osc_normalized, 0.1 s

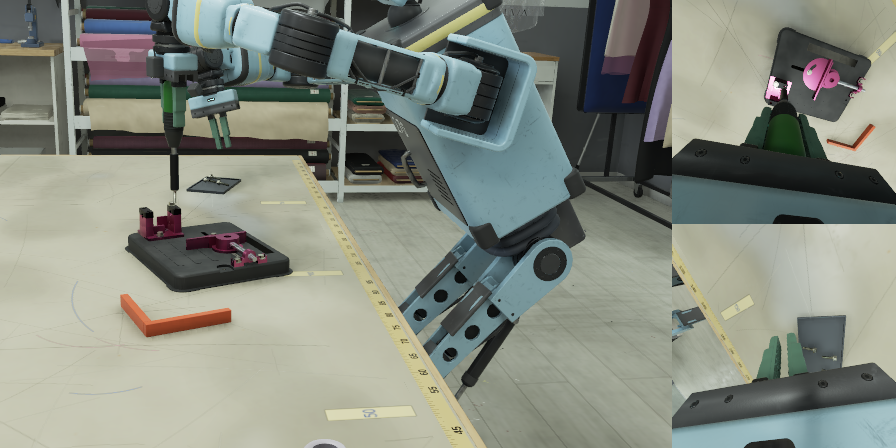R 484 -310 124, -21 21 -95, 94 -22 -26, 11. L 593 121 251, 0 0 -100, -43 90 0, 36. Base. Camera 567 1636 488, -18 -94 -28, -98 18 4

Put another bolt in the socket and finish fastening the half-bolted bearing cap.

[-0.002, -0.039, -0.028, 0.002, -0.067, 0.199, 0.81, -0.002, 0.002, -0.002, 0.000, 0.000, 0.000, 1.00, 0.000, 0.000, 0.000]
